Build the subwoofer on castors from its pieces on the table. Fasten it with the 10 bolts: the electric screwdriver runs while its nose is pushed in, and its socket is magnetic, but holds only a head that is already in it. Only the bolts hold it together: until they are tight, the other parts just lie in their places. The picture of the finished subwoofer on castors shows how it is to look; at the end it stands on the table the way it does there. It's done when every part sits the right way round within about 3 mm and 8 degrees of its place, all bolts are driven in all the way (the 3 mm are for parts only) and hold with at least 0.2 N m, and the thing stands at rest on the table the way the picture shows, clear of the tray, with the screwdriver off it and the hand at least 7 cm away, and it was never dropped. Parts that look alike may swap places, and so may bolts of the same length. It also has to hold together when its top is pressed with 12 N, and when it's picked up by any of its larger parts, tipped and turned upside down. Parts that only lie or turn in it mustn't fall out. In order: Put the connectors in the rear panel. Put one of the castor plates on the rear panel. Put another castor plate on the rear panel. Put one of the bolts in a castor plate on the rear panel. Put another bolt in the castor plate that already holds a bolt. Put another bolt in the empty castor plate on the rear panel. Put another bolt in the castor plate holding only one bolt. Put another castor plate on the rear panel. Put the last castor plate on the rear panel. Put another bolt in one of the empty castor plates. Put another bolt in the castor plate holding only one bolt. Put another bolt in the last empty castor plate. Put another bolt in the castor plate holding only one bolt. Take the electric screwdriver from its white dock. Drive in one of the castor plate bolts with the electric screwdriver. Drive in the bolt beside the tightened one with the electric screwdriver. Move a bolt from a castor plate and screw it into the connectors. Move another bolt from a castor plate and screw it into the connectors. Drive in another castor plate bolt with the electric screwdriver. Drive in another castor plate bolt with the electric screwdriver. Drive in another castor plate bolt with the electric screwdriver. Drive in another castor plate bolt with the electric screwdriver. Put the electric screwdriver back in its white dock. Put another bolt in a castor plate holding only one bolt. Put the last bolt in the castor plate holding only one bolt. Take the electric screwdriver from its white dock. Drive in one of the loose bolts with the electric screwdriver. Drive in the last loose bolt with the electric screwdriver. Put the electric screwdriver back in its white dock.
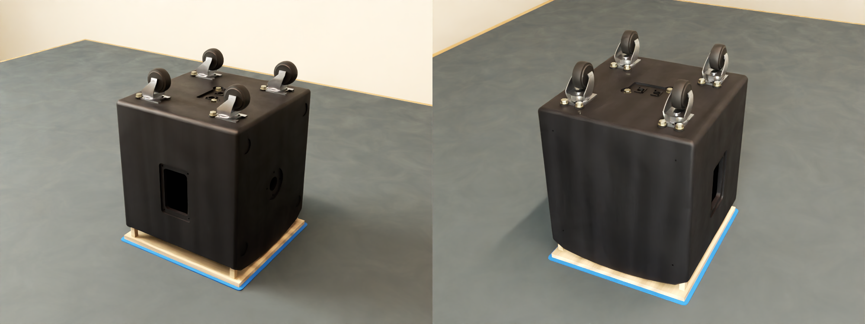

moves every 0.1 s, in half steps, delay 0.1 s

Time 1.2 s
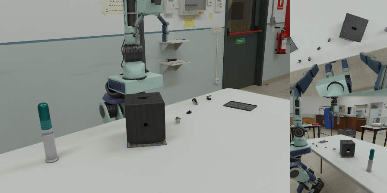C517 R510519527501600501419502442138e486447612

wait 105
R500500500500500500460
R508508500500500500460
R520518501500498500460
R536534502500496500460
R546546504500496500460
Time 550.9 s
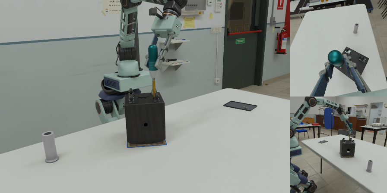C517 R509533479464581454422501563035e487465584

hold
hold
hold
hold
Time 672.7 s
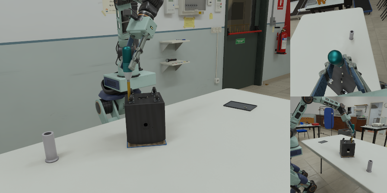C517 R485533478465582454422501563035e477461589

R500510498
hold
hold
hold
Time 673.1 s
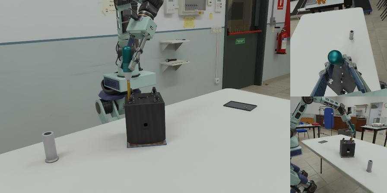C517 R485533478465582454422501563035e477461589

hold
hold
hold
hold
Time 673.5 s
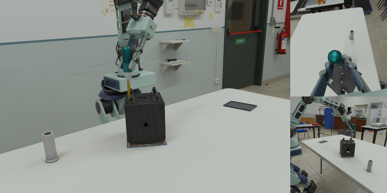C517 R485533478465582454422501563035e477461589

hold
hold
hold
hold
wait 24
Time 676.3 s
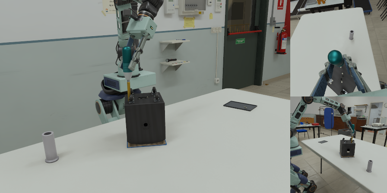C517 R485533478465582454422501563035e477461589

hold
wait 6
R500500498
R500482498
R501468514
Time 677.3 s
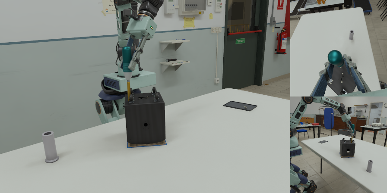C517 R485532477465582455422501563035e477461589

R504454542
R505456564
R508466572
R508474574
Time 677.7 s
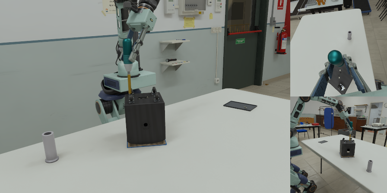C517 R486525485465582454422502563035e477456597

R510480578
R507496562
R504522532
R502538508
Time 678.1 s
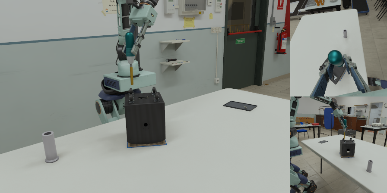C517 R487521501465582454422502563035e477451611

R502536498
R502520498
R500508498
hold
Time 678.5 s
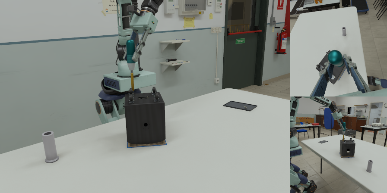C517 R487529501465582455422501563035e477451610

hold
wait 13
R500498502
R500500504
R500502504
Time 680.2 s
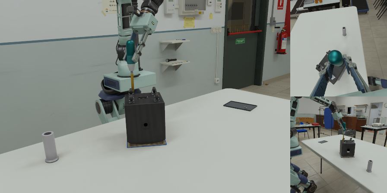C517 R487529501465582455422501563035e477451610

R498504504
R498504502
R500504500
R502504500
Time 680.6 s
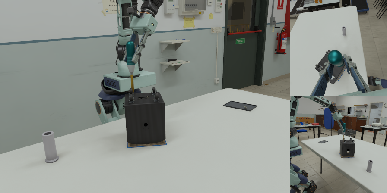C517 R487530502465582455422501563035e477451610

R500502500
R498502500
R496502498
R498502496
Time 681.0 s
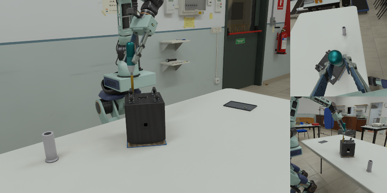C517 R487531501465582455422501563035e477451610

hold
R502502498
hold
R504502500
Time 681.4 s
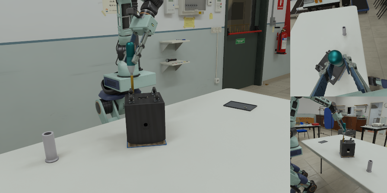C517 R487531501465582455422501563035e477451609

R504500500
R504500500
R502498502
R500498504
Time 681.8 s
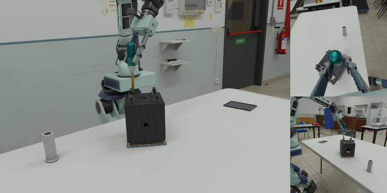C517 R488531501465582455422501563035e477451609

hold
R498498502
R496498500
R496498498
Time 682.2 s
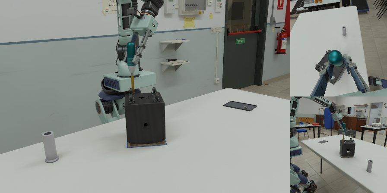C517 R487531501465582455422501563035e477451610

R498498496
R502500496
hold
R502498502
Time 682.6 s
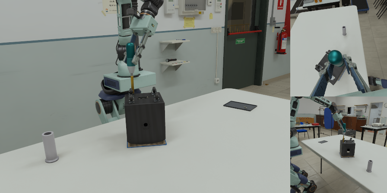C517 R487531501465582455422501563035e477451609

R502500502
hold
R500500500
R500502500
hold
